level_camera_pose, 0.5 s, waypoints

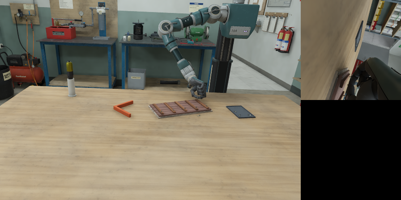R 296 491 1235, -31 46 -83, 94 0 -35, 0, tips 17 40 106, 19 52 108, 6 43 71, -10 41 63, -21 40 58. Base. Camera 527, 2 38 92, 100 -4 0
R574623559469546417594500465000t500500500i500500500m500500500r500500500l500500500 B500500500

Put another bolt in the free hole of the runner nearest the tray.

R575620559469549419593500464001t500500499i500499499m500500499
